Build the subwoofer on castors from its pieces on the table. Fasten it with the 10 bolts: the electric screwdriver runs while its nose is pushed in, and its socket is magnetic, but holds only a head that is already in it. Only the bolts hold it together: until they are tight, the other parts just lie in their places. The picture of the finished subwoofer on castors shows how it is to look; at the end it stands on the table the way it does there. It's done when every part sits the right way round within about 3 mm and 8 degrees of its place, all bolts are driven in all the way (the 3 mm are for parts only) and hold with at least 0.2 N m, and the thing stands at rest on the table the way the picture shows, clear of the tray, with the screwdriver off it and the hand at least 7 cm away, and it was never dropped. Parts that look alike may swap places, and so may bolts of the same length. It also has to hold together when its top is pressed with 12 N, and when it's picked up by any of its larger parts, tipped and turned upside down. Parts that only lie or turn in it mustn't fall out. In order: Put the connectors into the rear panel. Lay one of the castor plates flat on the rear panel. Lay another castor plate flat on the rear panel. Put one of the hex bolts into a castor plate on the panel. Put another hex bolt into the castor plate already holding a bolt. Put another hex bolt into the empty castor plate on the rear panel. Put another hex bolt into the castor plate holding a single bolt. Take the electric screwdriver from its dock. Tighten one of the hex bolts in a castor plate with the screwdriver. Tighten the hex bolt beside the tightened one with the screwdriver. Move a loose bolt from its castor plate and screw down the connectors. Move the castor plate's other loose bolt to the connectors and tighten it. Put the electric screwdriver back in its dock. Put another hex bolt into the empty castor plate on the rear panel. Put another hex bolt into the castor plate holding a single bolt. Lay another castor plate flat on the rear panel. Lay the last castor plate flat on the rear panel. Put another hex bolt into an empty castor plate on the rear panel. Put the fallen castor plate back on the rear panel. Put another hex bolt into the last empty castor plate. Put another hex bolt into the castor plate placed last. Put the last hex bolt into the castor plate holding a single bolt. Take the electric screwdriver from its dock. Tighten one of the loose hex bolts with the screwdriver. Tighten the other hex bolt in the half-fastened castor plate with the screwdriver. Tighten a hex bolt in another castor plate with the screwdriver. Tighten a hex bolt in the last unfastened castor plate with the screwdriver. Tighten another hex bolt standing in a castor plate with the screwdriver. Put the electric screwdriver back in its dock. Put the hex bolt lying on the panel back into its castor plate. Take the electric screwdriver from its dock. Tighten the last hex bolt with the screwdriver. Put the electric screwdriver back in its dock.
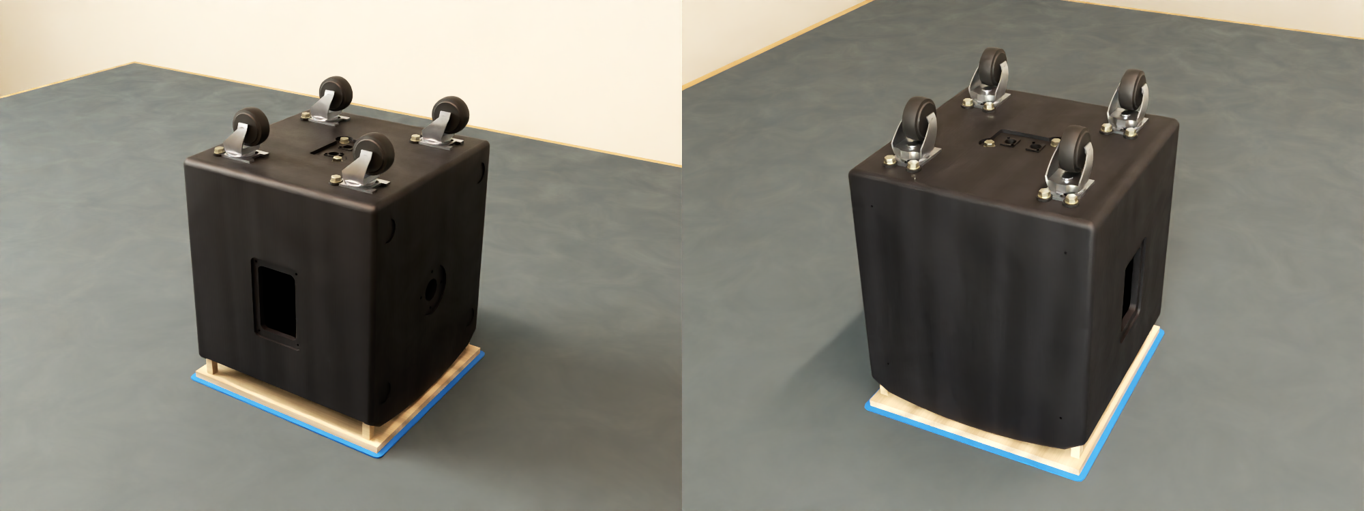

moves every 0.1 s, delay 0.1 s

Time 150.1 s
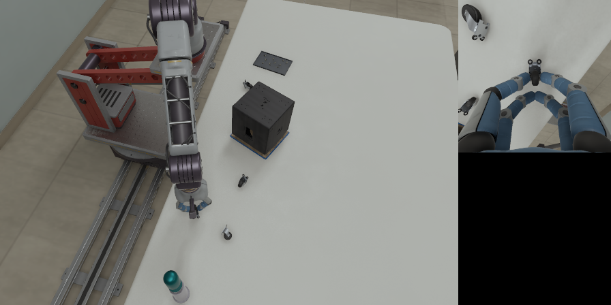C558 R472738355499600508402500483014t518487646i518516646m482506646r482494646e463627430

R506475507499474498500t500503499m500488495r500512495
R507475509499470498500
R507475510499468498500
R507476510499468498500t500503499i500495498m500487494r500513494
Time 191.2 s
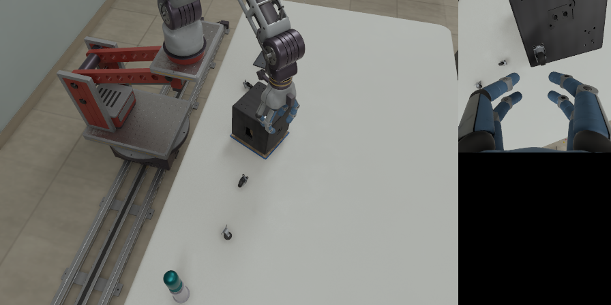C558 R534695399505600494583499556051t518466647i518533647m482533647r482467646e484592473

R498510465501532499500
R497512462502533498500
R495514461502534498500
R494515462501534498500
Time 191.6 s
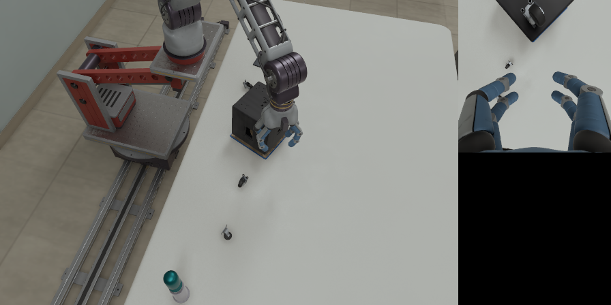C558 R533699384505600495599496513060t518462647i518538646m482538647r482462646e486600462

R492516463501534499500
R490516465502533499500
R488516468502532499500
R487516470501531498500
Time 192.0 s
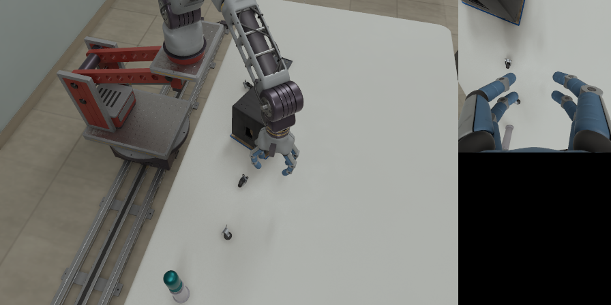C558 R530706369504600496593495464060t518462647i518538646m482538647r482462646e488610450

R485517471501532498500
R483519471501533499500
R482519471501533499500
R482519471501533499500
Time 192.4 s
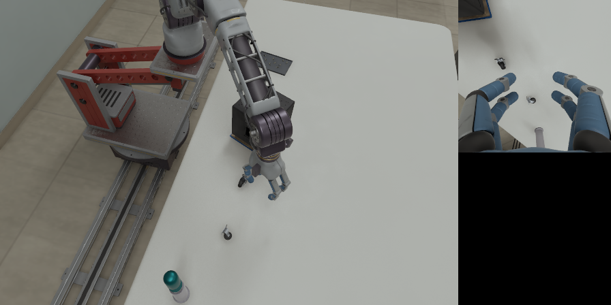C558 R524713356504600496567494426060t518462647i518538646m482538647r482462646e486620441

R482518473501533499500
R483519475501531499500
R482519476501531499500
R481522477502533499500
